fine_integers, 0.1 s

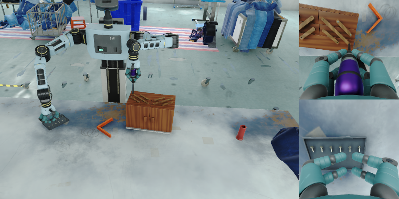R 534 -338 780, 3 3 -100, 75 -66 0, 10, tips 19 -13 109, 19 13 109, -19 13 109, -19 -13 109. L 422 205 1082, 0 0 -100, 0 -100 0, 9, tips 18 13 130, 19 -13 130, -19 -7 129, -19 6 130. Base. Camera 1777 289 1832, -83 2 -56, -1 100 5
53366,-33822,77990,-28520,-12795,-552,960,1859,-1273,10878,1857,1308,10880,-1857,1303,10896,-1857,-1295,10900,42180,20476,108241,31402,-23,74,940,1788,1294,12958,1857,-1266,13000,-1857,-673,12944,-1857,585,12980,0,0,0

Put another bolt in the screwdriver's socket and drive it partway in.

53390,-33802,77996,-28528,-12796,-545,950,1858,-1276,10872,1857,1316,10872,-1857,1311,10888,-1857,-1304,10892,42179,20461,107939,31400,-19,-56,0,1600,-1325,11354,2357,2836,9499,-1157,1728,11344,-1157,-2110,11082,-2,1,1
